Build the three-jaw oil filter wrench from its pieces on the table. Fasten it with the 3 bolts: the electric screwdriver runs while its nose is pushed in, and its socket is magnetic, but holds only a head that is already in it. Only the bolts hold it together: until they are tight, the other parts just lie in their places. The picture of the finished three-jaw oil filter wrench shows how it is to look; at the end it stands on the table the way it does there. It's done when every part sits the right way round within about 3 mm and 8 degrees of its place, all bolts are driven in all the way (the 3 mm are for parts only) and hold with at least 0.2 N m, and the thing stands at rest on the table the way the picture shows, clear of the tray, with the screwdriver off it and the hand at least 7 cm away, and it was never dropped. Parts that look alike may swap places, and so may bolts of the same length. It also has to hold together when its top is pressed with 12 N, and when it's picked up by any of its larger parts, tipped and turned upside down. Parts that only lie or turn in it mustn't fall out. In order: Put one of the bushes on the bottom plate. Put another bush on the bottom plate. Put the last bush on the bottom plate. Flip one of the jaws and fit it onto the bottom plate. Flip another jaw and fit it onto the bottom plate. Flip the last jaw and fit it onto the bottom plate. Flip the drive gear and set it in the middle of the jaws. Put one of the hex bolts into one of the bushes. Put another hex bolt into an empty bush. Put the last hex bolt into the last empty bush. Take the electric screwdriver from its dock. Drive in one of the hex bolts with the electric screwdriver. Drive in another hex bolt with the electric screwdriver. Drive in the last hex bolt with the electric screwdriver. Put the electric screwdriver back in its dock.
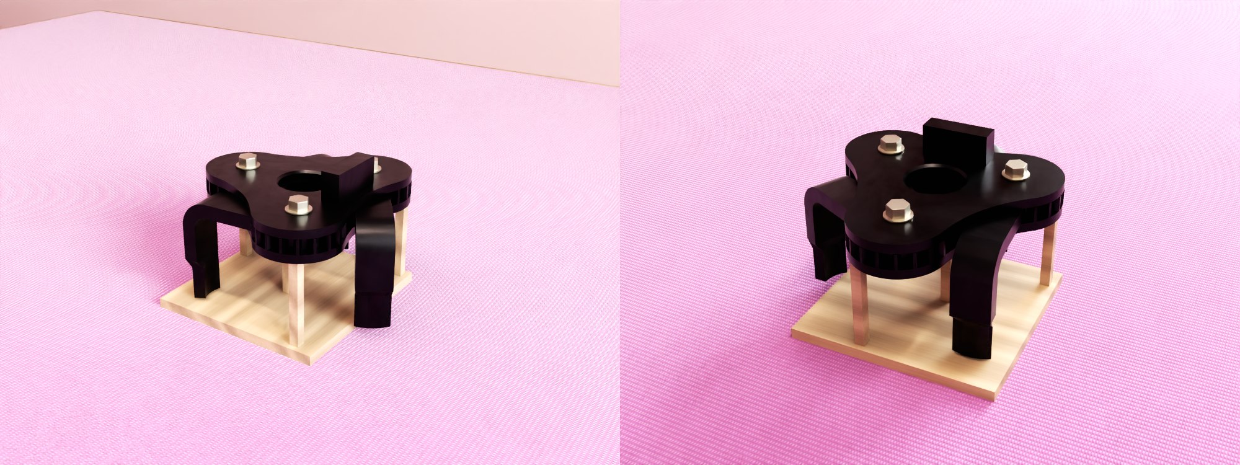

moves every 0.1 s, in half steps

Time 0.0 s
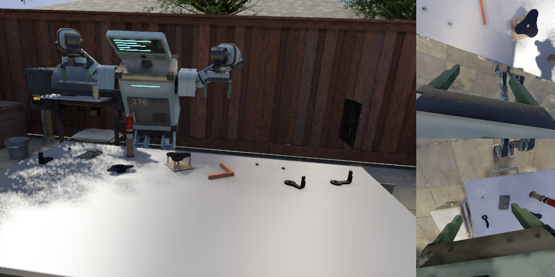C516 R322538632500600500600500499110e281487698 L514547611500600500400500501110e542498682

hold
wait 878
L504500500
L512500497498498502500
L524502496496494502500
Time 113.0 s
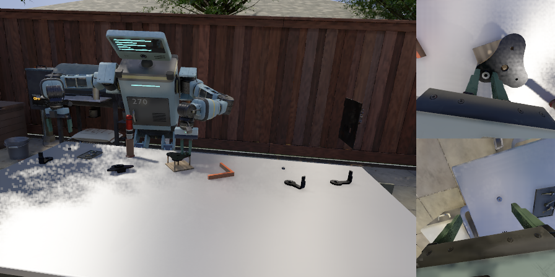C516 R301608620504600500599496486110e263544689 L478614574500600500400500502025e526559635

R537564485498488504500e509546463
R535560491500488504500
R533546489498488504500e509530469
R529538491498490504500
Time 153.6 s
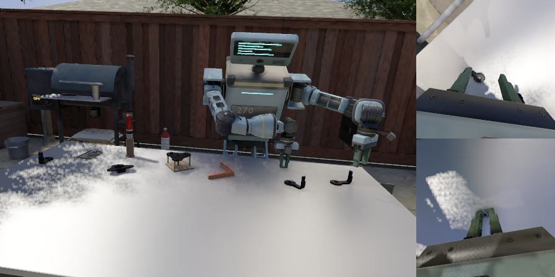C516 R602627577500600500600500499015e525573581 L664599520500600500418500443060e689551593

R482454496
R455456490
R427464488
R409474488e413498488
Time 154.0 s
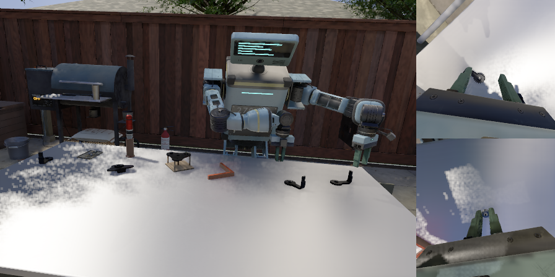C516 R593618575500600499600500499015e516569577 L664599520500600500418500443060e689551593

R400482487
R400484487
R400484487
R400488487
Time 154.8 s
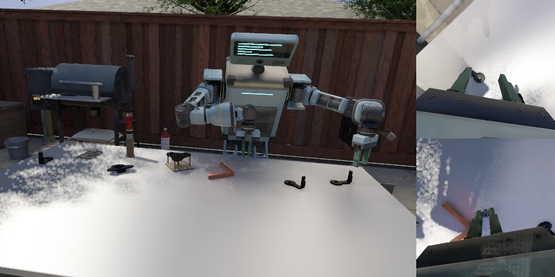C516 R549612570500600500600500499015e474566583 L664599520500600500418500443060e689552593

R398488487
R400488487
R400486487
R400486485
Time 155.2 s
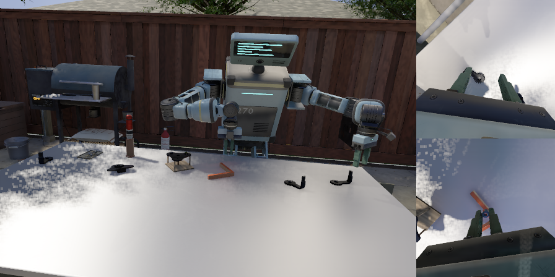C516 R528609567500600500600500499015e455561593 L664599520500600500418500443060e689552593

R398486483
R398488485
R398490485
R398488485
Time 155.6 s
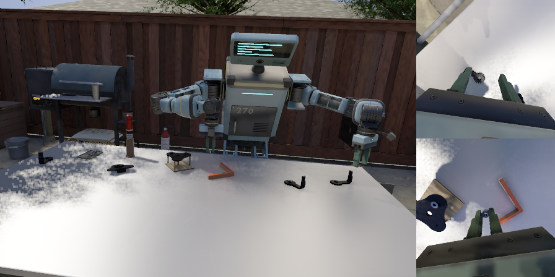C516 R505606564500600500600500499015e441556606 L664599520500600500418500443060e689552593

R400488485
R404490482
R406494484
R412498486
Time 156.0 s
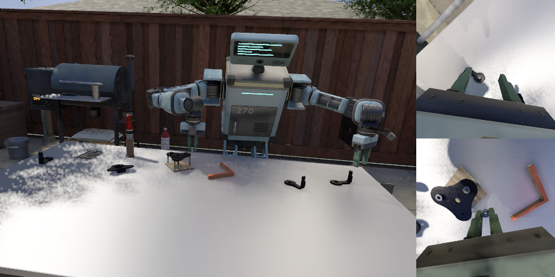C516 R484604560500600500600500499015e433552618 L664599520500600500418500443060e689552593

R423504489
R439514491
R453520494
R474524496
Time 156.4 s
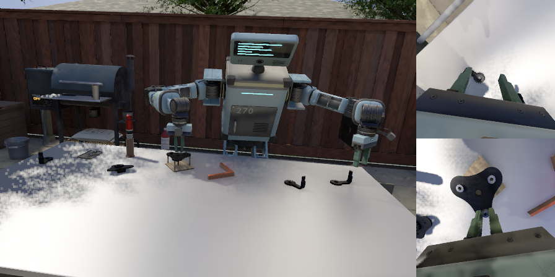C516 R470607558500600500600500499015e430551624 L664599520500600500418500443060e689552593

R490520499
R500510500
hold
hold
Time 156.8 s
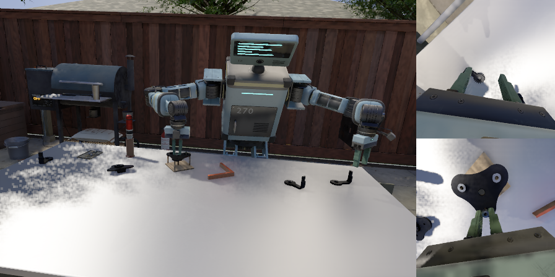C516 R469609558500600500600500499015e430551625 L664599520500600500418500443060e689552593

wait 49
R500502500
R500506500
R500512500
R500516500
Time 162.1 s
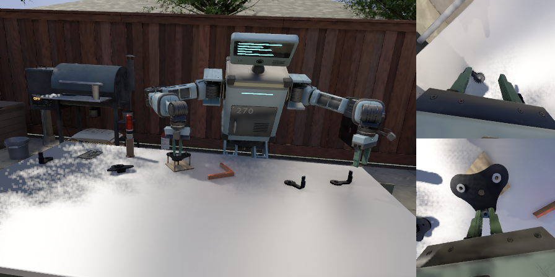C516 R469611558500600500600500499015e430552625 L664599520500600500418500443060e689552593

R500516500
R500514500
R502510500
R502506500
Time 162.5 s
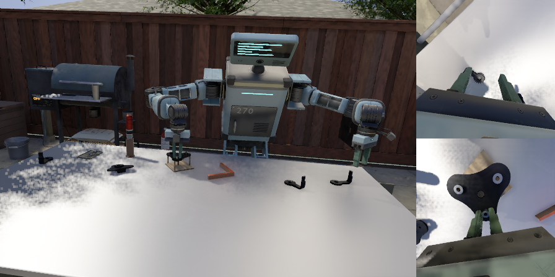C516 R469614558500600500600500499015e430552624 L664599520500600500418500443060e689552593

R500502500
hold
hold
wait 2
R500500500500500500514
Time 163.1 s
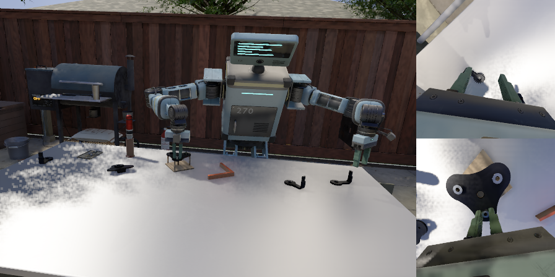C516 R469614558500600500600500499015e430553624 L664599520500600500418500443060e689552593

R500500500500500500510
hold
hold
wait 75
R500498500 L498500500
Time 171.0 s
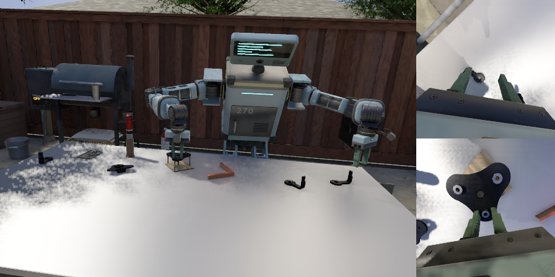C516 R469614558500600500600500499025e430553624 L664599520500600500418500443060e689552593

R500492500 L490500499
R500480500 L478502500
R506462499 L458504500
R514446499500500498506e499480494 L438506501
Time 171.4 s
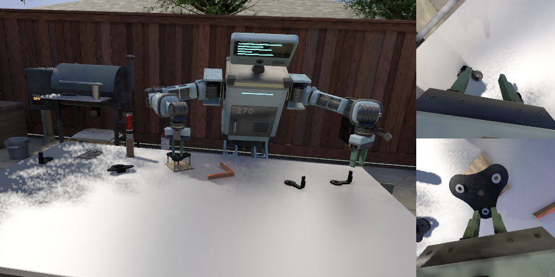C516 R470609558500600500600500499025e430552624 L659599520500600500418500443060e687553591

R528444498501504488500 L420508499
R538450499502510476511 L407508498
R544458498503514462500 L400508499
R546460498502518452511 L400508499e453506470
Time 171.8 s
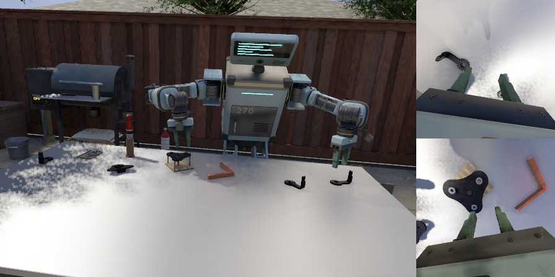C516 R477598558517599500598483492042e430548624 L640601520500600500418500443060e679555586

R548460498505520447500 L400508501
R548458498507518447510 L400508503
R552454497508518449500 L404512502
R552454499510516451507 L416518499
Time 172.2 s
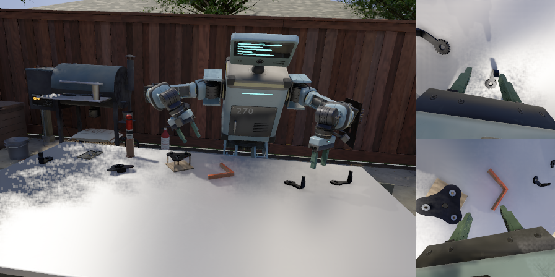C516 R488589557553585499583449477063e428548628 L618603520500600500418500443060e667557579

R546460500510514457500 L434526498
R536468499507510465500 L452534500e467510491
R526478498504506478500 L474532500
R516486499503504486500 L492522501
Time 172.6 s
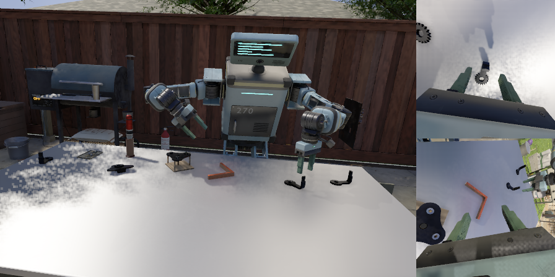C516 R496582557573569499565431468070e428549629 L607609520501600500418500443060e659559577

L500512500
R500498500502500498505
L500500500
hold
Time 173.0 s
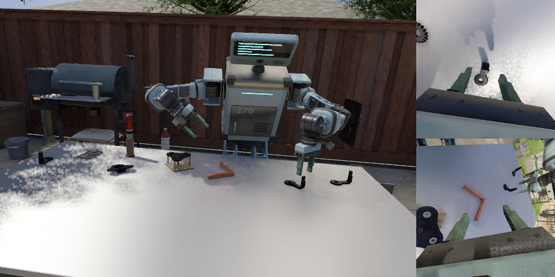C516 R497581557575566499562429467075e428549629 L607611520500600500418500443060e659560577

R500500500498500500497
hold
R500500502500500500500
hold
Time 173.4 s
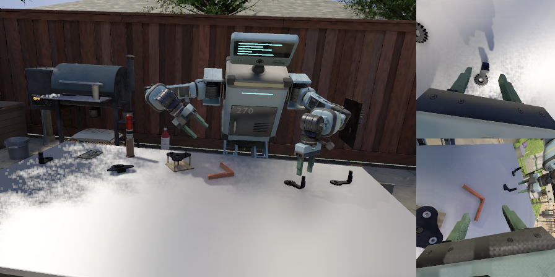C516 R497581557575566499562429467072e428549630 L607611520500600500418500443060e659560577

hold
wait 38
L500500500500500500496
L500504500
L502506500500500500488
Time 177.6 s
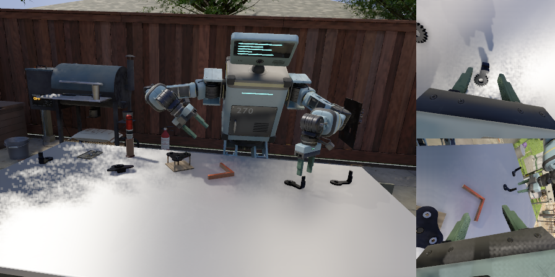C516 R497581557575566499562429467072e428549630 L607611520500600500418500443049e659560577

L502510500
L502512500500500500487
L502516500
L502518500
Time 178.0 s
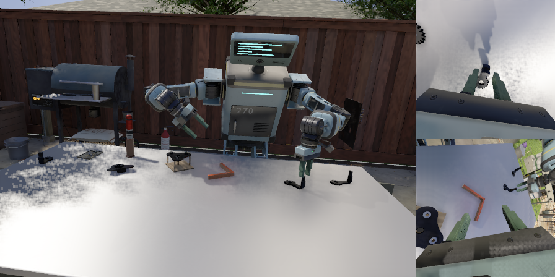C516 R497581557575566499562429467072e428549630 L608614520500600500418500443031e659561577

L500528500
L498538500
L498544500
L500540500
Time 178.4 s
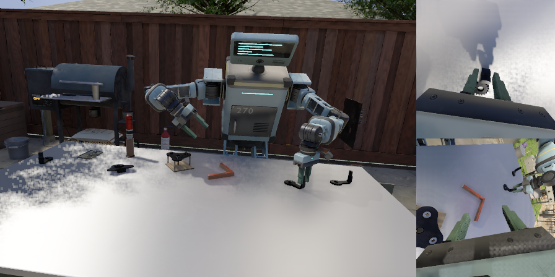C516 R497581557575566499562429467072e428549630 L607622520500600500418500443031e658565578

L500530500
L500520500
L500510500
hold
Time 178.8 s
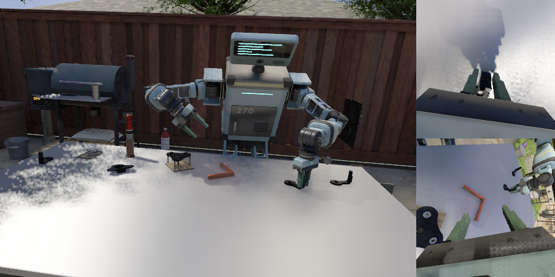C516 R497581557575566499562429467072e428549630 L607626520500600500418500443031e658567579

L500500500500500500468
hold
hold
hold
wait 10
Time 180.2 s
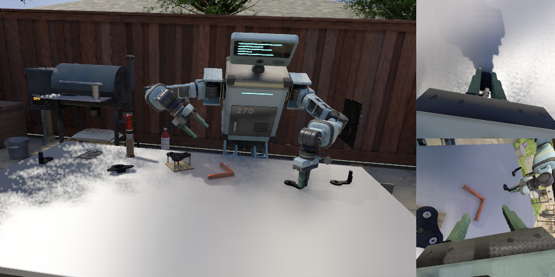C516 R497581557575566499562429467072e428549630 L607626520500600500418500443020e658567579

R504500500 L500498500
R512496499502500496500 L500494500
R524490498503502490500 L500484500
R542482498504504482500 L500470498
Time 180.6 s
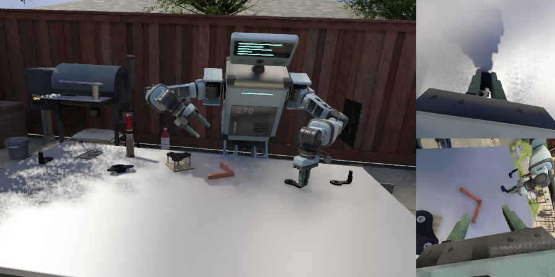C516 R501579557578562499558427465072e428550629 L608624520500600500418500443020e658567578

R562474501508506473500 L500458500
R582466499511508467500 L498452504e510474495
R594462498513508461500e512518475 L493448511500500502500
R598458497514506459500 L486446519500498504500
